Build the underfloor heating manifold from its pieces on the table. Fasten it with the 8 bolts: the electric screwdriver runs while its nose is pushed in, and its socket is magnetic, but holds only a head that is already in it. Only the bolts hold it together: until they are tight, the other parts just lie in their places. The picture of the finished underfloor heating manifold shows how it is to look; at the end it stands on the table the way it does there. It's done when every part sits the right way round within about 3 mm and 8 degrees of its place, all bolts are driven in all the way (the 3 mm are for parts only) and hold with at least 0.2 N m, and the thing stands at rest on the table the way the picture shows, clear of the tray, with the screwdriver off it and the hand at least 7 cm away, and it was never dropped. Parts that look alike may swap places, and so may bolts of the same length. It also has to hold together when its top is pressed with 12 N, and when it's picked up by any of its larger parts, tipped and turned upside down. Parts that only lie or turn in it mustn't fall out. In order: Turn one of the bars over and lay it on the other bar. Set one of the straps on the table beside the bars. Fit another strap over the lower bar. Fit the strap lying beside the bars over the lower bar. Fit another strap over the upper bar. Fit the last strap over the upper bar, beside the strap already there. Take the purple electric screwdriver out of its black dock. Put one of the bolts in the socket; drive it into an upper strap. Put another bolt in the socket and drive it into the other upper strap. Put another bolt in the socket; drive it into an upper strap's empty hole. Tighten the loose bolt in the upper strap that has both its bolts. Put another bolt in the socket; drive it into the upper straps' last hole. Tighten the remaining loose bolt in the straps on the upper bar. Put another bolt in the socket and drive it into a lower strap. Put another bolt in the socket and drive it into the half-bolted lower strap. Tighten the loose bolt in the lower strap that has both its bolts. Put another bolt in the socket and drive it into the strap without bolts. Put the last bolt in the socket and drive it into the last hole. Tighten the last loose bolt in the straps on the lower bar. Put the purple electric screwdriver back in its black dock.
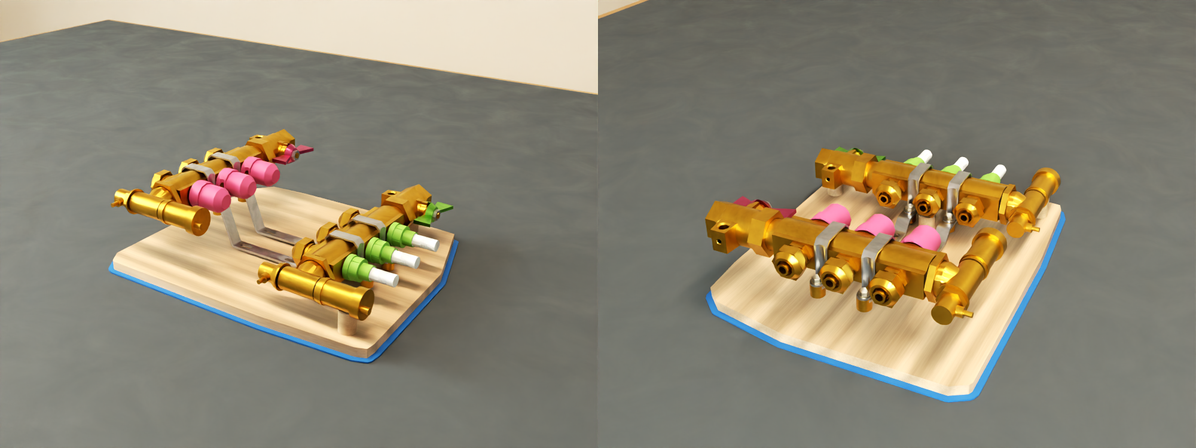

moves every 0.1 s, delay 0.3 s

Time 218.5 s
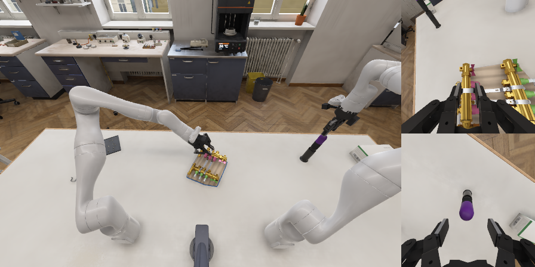C547 R662642387501600496588501547071e638548314 L517677383574566487456533417025e388589381

hold
hold
hold
hold
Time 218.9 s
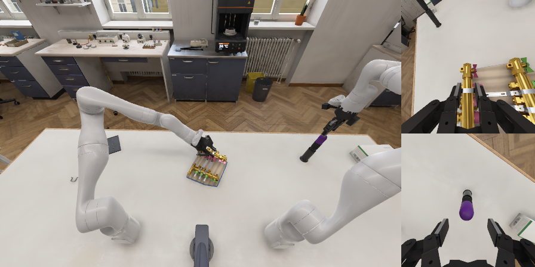C547 R662642387501600496588501547071e638548314 L519680384575566489457535417025e391590382

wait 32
L500501500
L500502501
L501504501500500499500
L501505502
L500507503
L501508504
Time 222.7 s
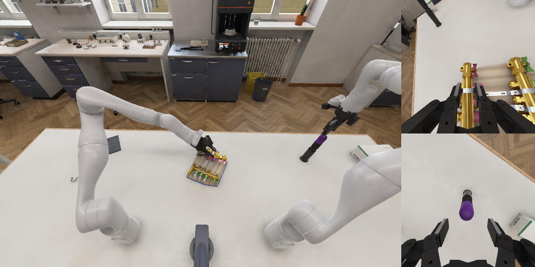C547 R662642387501600496588501547071e638548314 L519681384575566489457535417025e391590382

L501508502
L501507502
L500506502
hold
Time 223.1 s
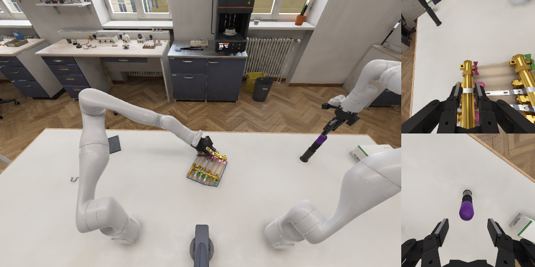C547 R662642387501600496588501547071e638548314 L519684385575565489457536417025e390594384

L500501500
hold
hold
hold
